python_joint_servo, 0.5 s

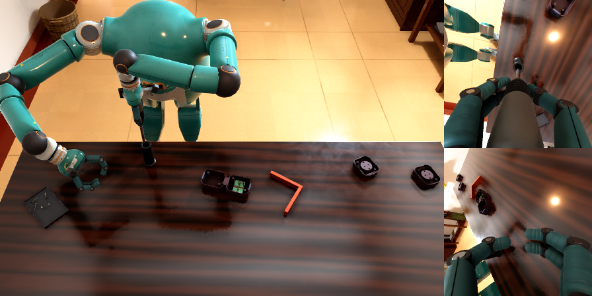R joints 78 68 -53 91 -62 62 -96, 551 -146 912, 5 69 -72, 60 -60 -53, 20, tips 0 -19 129, 12 18 131, -12 18 131. L joints 117 35 -63 108 -77 99 111, 364 -36 1012, 0 0 -100, 98 19 0, 24, tips 0 22 145, 12 -20 146, -12 -19 145. Torso joints 424. Base. Camera 1258 241 1935, -64 1 -77, 0 100 1
right.servo_j([1.360, 1.192, -0.931, 1.585, -1.079, 1.082, -1.674])
right.gripper.move(0.020)
right.move_thumb(0.000, -0.019, 0.129)
right.move_index(0.012, 0.018, 0.131)
right.move_middle(-0.012, 0.018, 0.131)
left.servo_j([2.040, 0.604, -1.108, 1.879, -1.343, 1.728, 1.939])
left.gripper.move(0.024)
left.move_thumb(0.000, 0.022, 0.145)
left.move_index(0.012, -0.020, 0.146)
left.move_middle(-0.012, -0.019, 0.145)
torso.move(0.424)
base.move(0.000, 0.000, 0.000)

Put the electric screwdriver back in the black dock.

right.move_thumb(0.000, -0.020, 0.129)
right.move_middle(-0.012, 0.019, 0.131)
left.servo_j([2.006, 0.602, -1.134, 1.895, -1.372, 1.710, 1.940])
left.gripper.move(0.009)
left.move_thumb(0.000, 0.004, 0.139)
left.move_index(0.012, -0.006, 0.141)
left.move_middle(-0.012, -0.003, 0.139)
